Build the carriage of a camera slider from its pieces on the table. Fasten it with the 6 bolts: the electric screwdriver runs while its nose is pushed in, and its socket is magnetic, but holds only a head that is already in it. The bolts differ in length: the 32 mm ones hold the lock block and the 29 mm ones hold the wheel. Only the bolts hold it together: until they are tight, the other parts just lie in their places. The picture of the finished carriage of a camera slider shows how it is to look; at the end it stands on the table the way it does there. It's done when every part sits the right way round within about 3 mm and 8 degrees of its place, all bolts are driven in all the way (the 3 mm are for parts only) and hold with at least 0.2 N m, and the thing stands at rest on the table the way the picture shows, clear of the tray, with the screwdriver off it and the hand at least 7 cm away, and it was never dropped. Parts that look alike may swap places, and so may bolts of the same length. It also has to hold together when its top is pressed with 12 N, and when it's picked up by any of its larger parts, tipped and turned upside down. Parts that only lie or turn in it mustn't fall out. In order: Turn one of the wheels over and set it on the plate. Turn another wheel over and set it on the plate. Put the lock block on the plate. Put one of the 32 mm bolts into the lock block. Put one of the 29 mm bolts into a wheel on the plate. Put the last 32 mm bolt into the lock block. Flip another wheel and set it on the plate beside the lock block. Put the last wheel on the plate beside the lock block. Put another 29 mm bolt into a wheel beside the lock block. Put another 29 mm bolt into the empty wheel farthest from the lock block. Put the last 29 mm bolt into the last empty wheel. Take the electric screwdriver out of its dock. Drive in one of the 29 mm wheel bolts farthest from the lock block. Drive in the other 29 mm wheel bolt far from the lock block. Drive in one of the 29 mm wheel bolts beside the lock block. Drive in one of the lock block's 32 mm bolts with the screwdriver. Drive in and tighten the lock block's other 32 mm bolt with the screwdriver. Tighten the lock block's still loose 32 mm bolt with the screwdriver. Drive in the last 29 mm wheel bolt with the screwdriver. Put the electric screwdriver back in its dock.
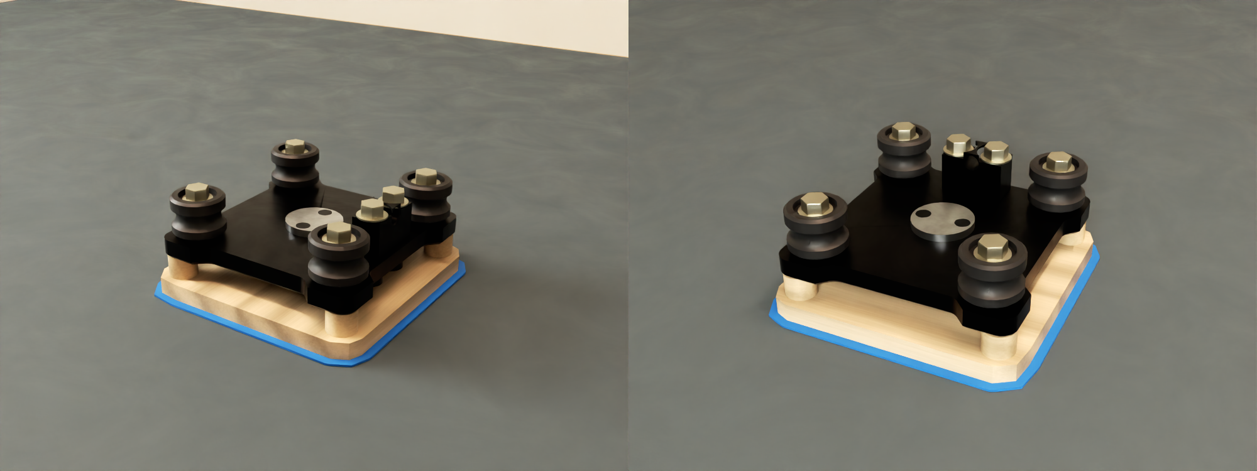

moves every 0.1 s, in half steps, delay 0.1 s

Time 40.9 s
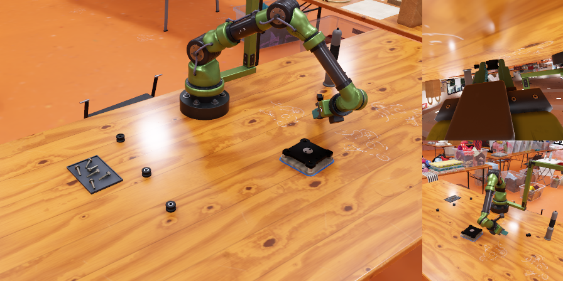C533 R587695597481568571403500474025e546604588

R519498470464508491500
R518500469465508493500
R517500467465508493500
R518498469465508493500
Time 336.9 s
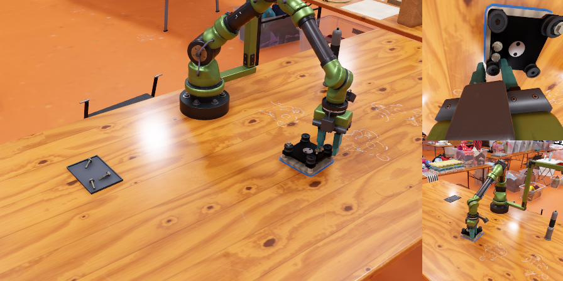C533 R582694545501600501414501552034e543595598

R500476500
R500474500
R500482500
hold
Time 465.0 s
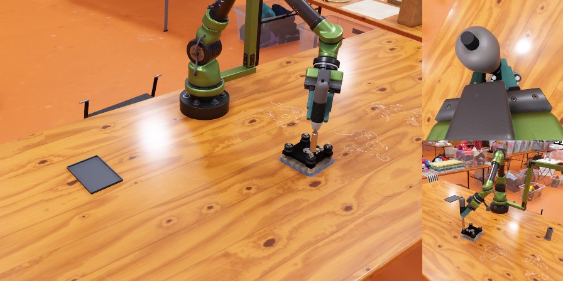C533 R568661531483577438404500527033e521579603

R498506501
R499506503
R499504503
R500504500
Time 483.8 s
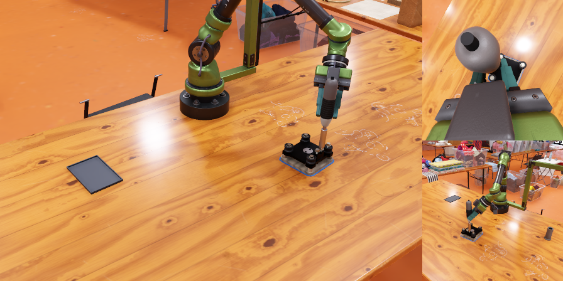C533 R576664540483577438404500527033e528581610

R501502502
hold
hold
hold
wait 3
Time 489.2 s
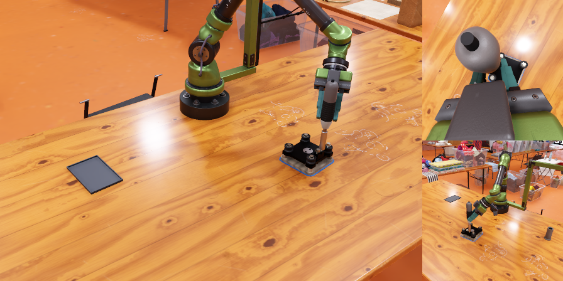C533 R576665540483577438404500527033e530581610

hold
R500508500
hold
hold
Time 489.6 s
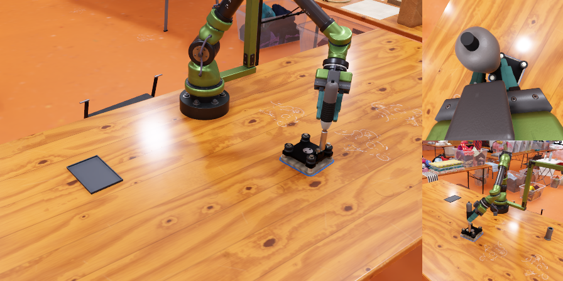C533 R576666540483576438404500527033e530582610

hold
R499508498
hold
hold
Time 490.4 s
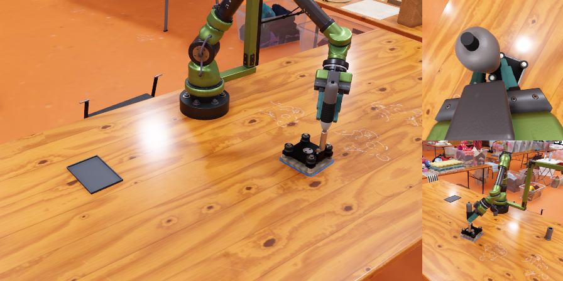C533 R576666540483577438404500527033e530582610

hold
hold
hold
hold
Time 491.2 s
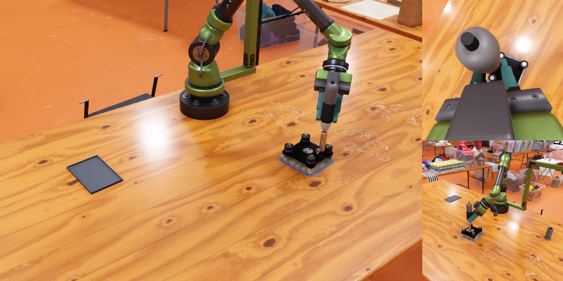C533 R576667540483576438404500527033e530582610

hold
R500502500
R500498500
R500492500
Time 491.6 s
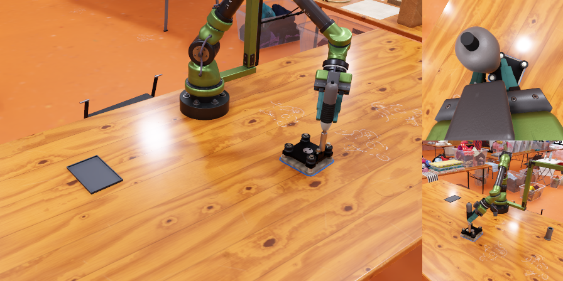C533 R576666540483577438404500527033e530582610

R500486500
R499476498
R495474496
R491480491
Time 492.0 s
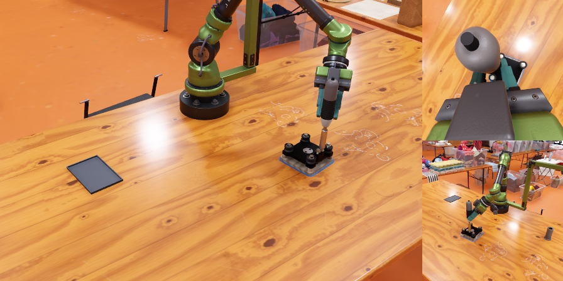C533 R576662539483577438404500527033e528581611

R489484488
R486486487
R488490490
R493496495
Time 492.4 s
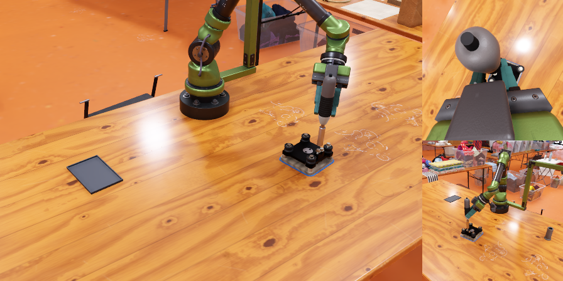C533 R573660537483577438404500526033e526579610

hold
hold
R500498500
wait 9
R500500500
R500502500
R502508499
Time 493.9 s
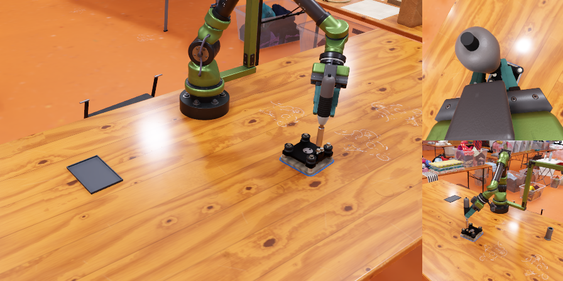C533 R573661537483577438404500527033e526580610

R502512499
R502510499
R500506500
R500504500
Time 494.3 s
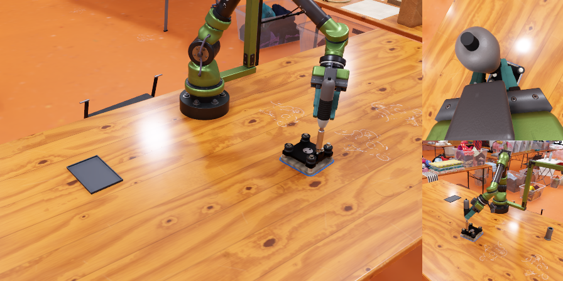C533 R573663536483577438404500527033e527580610

R500504500
R500502500
R500502500
hold
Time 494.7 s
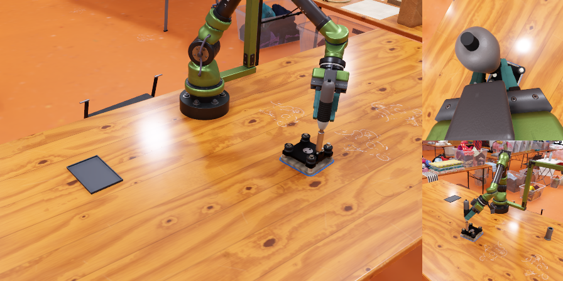C533 R573664536483577438404500527033e528580610

hold
hold
hold
Re504500507
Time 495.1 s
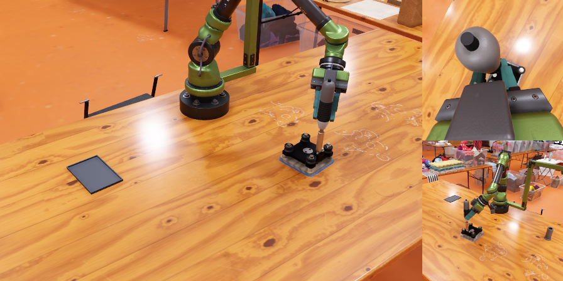C533 R573664536483577438404500527033e528580610

hold
hold
hold
hold
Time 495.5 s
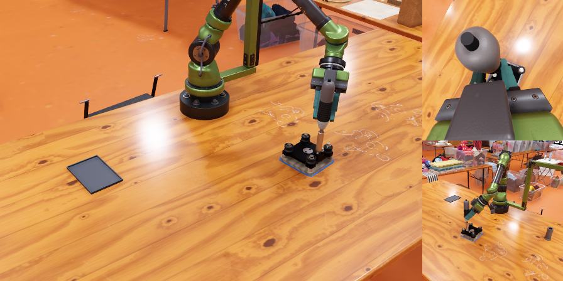C533 R573664536483577438404500527033e528581610

hold
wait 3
R500498500
R500496500
R500494500
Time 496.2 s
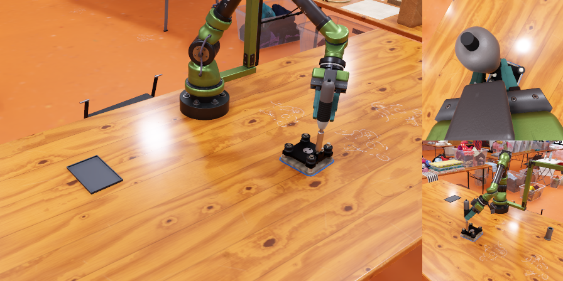C533 R573664537483577438404500527033e528581610

hold
R501496502
R501500502
hold
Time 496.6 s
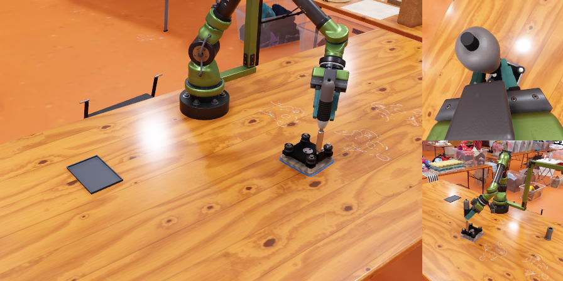C533 R573663537483577438404500527033e528580611

R502502499
hold
R500500500
hold
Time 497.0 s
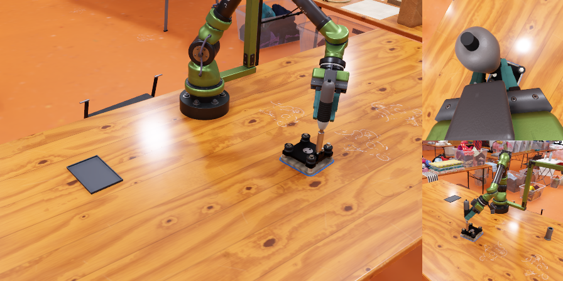C533 R573664537483577438404500527033e528581610

hold
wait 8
R500496500
R500492500
hold
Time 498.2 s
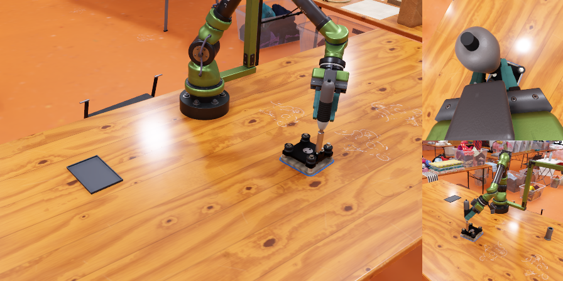C533 R573663537483577438404500527033e528580611

R498498501
R496500502
R498500501
R500502500
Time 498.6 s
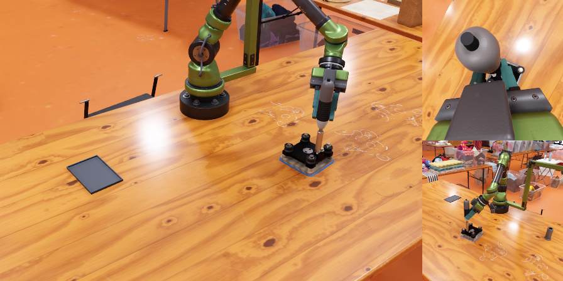C533 R573664537483577438404500527033e528580611

hold
R500502500
hold
hold
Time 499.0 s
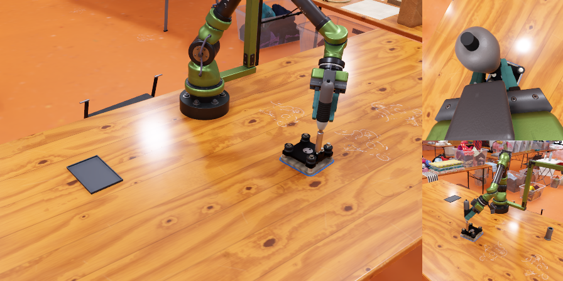C533 R573664537483577438404500527033e528580611

hold
hold
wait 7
R500502500
R500504500
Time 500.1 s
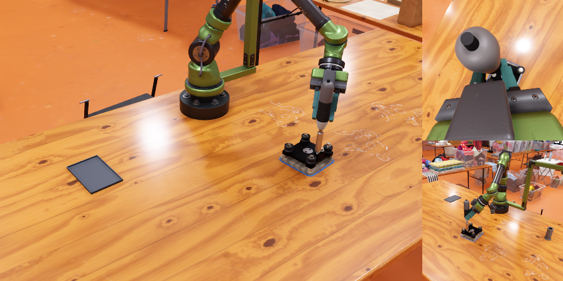C533 R573664537483577438404500527033e528580611

R500506500
R500508500
R500508500
R500506500
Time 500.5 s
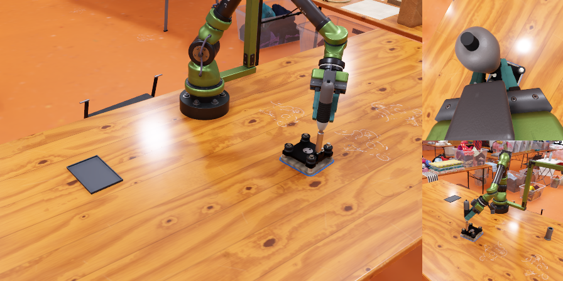C533 R573665537483577438404500527033e529581610

hold
R500504500
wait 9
R500504500
R500506500
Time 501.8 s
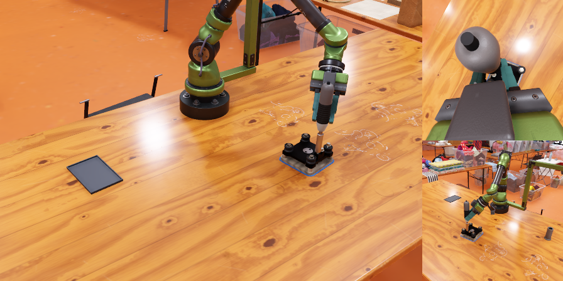C533 R573666537483577438404500527033e529581610

R500508500
hold
hold
R500506500
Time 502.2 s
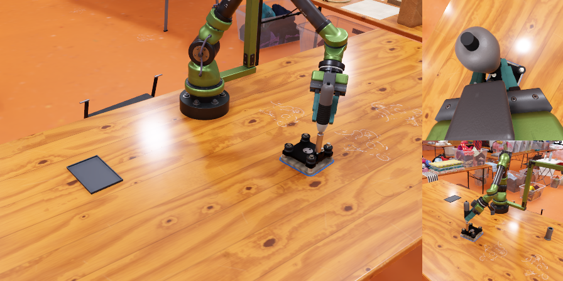C533 R573666537483576438404500527033e529581610

R500508500
hold
hold
hold
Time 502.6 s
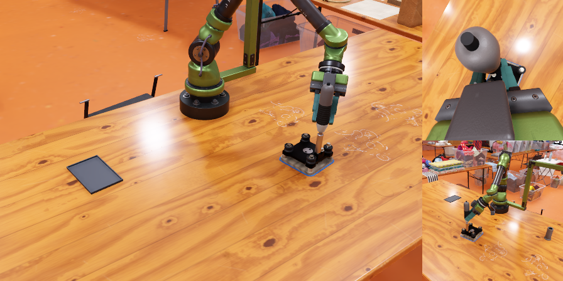C533 R573666537483576438404500527033e529581610

R500506500
R499508498
hold
hold
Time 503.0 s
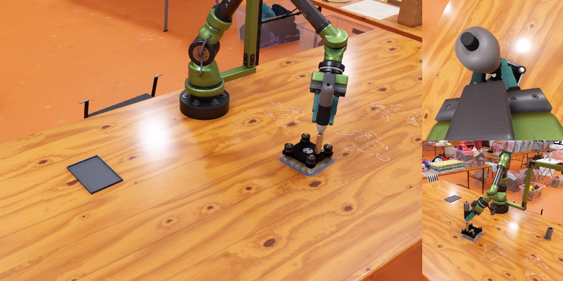C533 R573667537483577438404500527033e529581610

R500506500
hold
hold
R500508500
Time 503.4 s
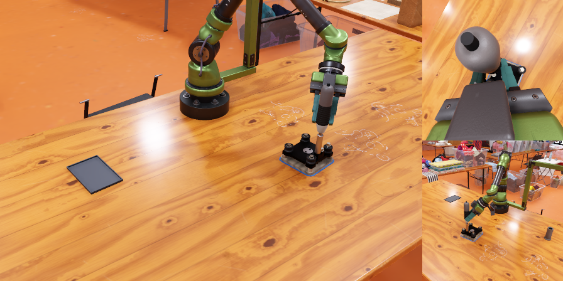C533 R573667537483576438404500527033e530581610

hold
hold
hold
hold
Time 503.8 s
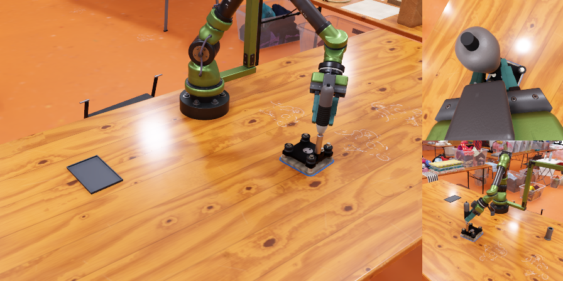C533 R573667537483576438404500527033e530581610

R499508498
hold
hold
R500506500
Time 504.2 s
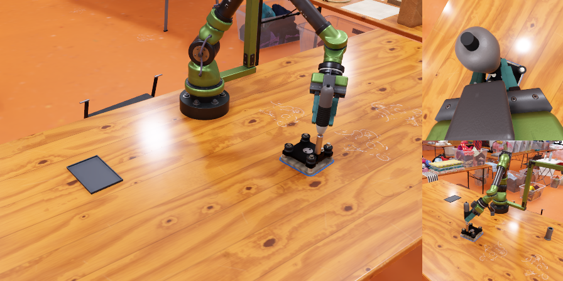C533 R573667537483577438404500527033e530581610

hold
hold
R500506500
hold
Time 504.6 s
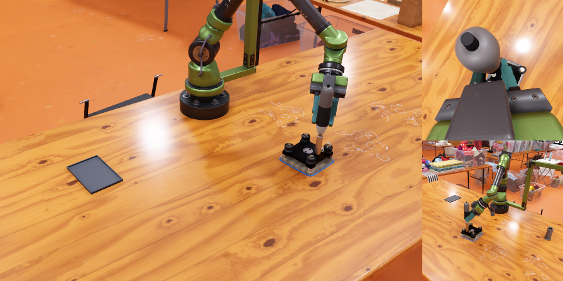C533 R573668537483576438403500526033e530581610

R500506500
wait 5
R500504500
R500500500
R500494500
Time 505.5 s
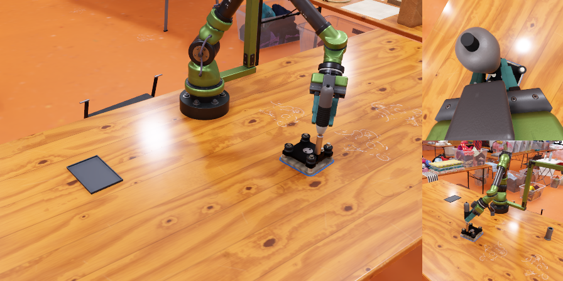C533 R573667537483576438404500527033e530581610

R500488500
R500482500
R503472501
R505474506
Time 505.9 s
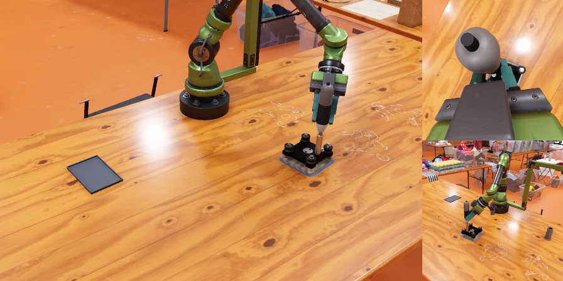C533 R573665537483577438404500527033e528580611

R510478511
R515484512
R516490514
R512496510
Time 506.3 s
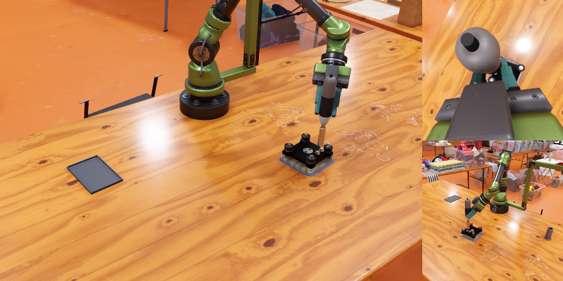C533 R576661539483577438404500527033e528580612

R505498504
R501498502
hold
hold
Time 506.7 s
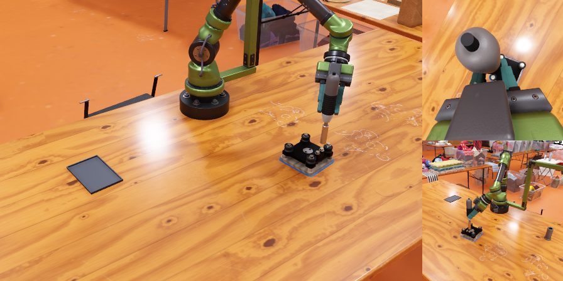C533 R577660540483577438404500527033e528580612

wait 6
R500500500
R500504500
R500512500
R500516500
R498514501
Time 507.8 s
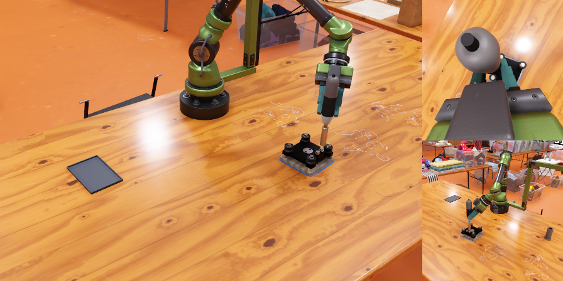C533 R577663540483577438404500527033e529581612

R498508501
R500504500
R502504499
R500504500
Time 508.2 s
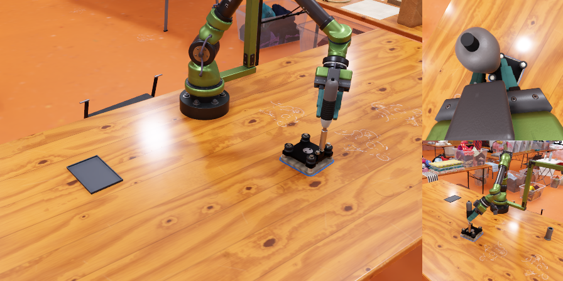C533 R576665540483577438404500527033e530581611

R501502502
R501502502
R500504500
R500504500
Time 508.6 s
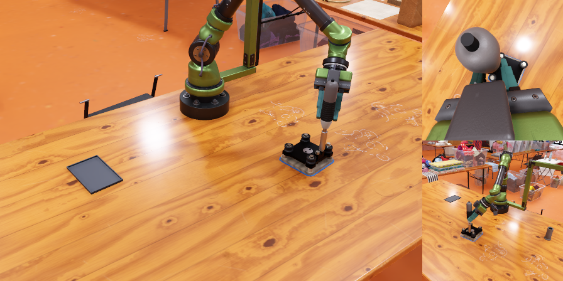C533 R576666540483577438404500526033e530582611

R500502500
R500502500
R500504500
hold
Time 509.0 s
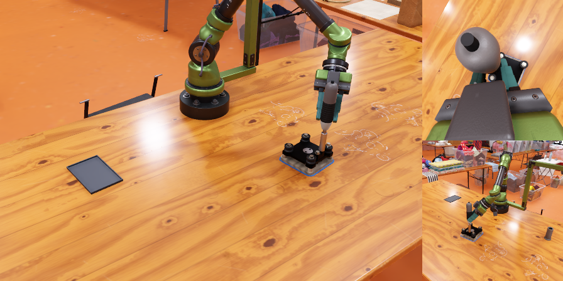C533 R576666540483577438404500527033e531582611

hold
hold
hold
Re504502507
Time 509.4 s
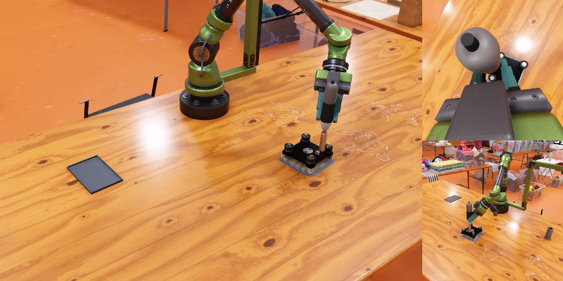C533 R576666540483577438404500527033e531582611

hold
hold
hold
hold
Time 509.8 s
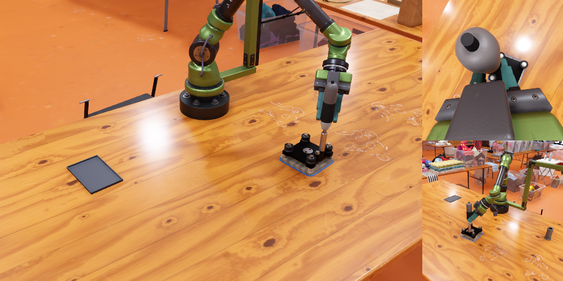C533 R576666540483577438404500527033e531582612

R500504500
R500506500
R500508500
hold
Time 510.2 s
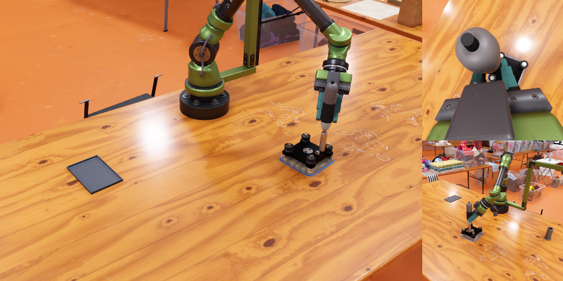C533 R576667540483577438404500527033e531582612

R500508500
hold
hold
hold
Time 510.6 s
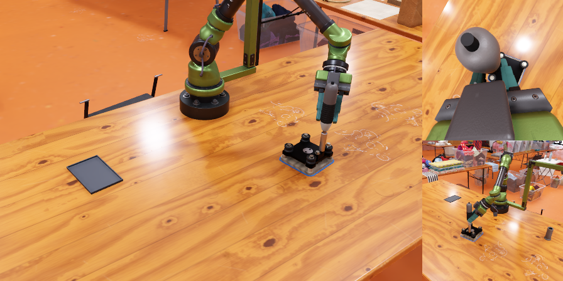C533 R576667540483576438404500527033e532582612

R500508500
hold
hold
hold
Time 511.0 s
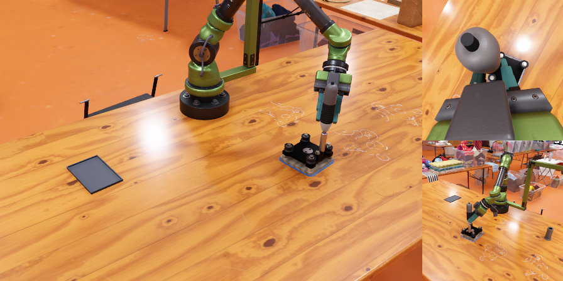C533 R576667540483576438404500527033e532582612

R500508500
hold
hold
hold
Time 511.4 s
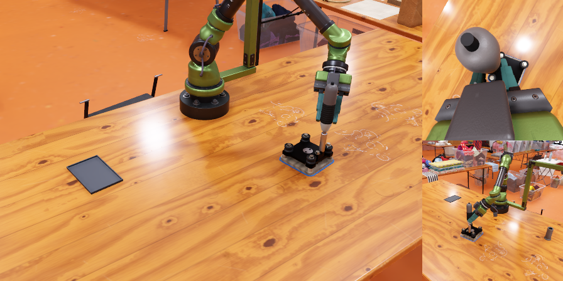C533 R576668540483576438404500527033e532582612

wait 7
R500504500
R500500500
R500494500
R500488500
R500478500
